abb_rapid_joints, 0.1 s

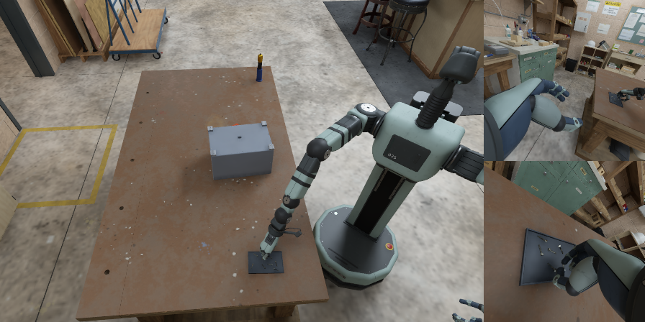R joints 95 11 11 57 3 -1 -16, 669 -239 24, 0 0 -100, 100 2 0, 2, tips 14 29 90, 15 50 92, 5 36 62, -8 34 56. L joints 128 58 3 72 -45 -44 4, 544 362 279, -5 -86 -50, -100 5 2, 46, tips 13 -9 105, 20 -68 105, 5 -68 105, -9 -34 55. Torso joints 742. Base. Camera 1173 34 1251, -51 -43 -75, -65 76 0
T_ROB_R: MoveAbsJ [95.3,10.6,11.2,57.5,2.9,-1.3,-16.2], vmax, fine, tool0;
T_ROB_R: g_MoveTo 1.9;
T_ROB_R: Set_thumb [14.3,28.7,90.4];
T_ROB_R: Set_index [15.1,50.1,91.7];
T_ROB_R: Set_middle [5.3,36.3,62.2];
T_ROB_R: Set_ring [-8.2,33.6,55.5];
T_ROB_L: MoveAbsJ [127.8,58.1,2.7,72.2,-45.3,-44.0,4.4], vmax, fine, tool0;
T_ROB_L: g_MoveTo 46.2;
T_ROB_L: Set_thumb [12.6,-9.5,105.0];
T_ROB_L: Set_index [19.9,-68.3,105.3];
T_ROB_L: Set_middle [5.0,-68.3,105.3];
T_ROB_L: Set_ring [-8.7,-34.1,55.4];
Set_torso [742.1];
Set_base [0.0,0.0,0.0];

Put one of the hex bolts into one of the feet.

T_ROB_R: MoveAbsJ [92.2,10.3,11.3,54.2,2.4,-1.5,-16.1], vmax, fine, tool0;
T_ROB_R: Set_thumb [14.5,28.9,89.6];
T_ROB_R: Set_index [15.0,50.1,91.7];
T_ROB_R: Set_middle [5.2,35.5,61.6];
T_ROB_R: Set_ring [-8.2,33.6,55.6];
T_ROB_L: g_MoveTo 46.6;
T_ROB_L: Set_index [19.8,-68.5,105.3];
T_ROB_L: Set_middle [4.9,-68.4,105.3];
T_ROB_L: Set_ring [-8.7,-34.1,55.5];
Set_base [-0.1,-0.1,0.0];
